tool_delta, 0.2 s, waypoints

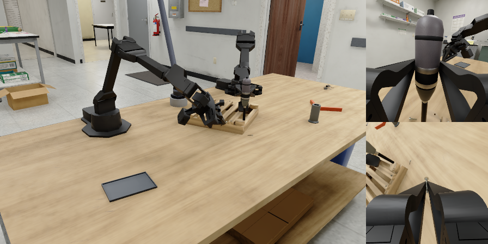R 145 390 959, 60 72 35, 9 37 -92, 2. L 264 331 1142, -16 -8 -98, -99 2 16, 35. Camera 512, 0 37 93, 100 0 0

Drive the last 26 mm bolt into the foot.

R500500500500500500498 L500500500500500500490
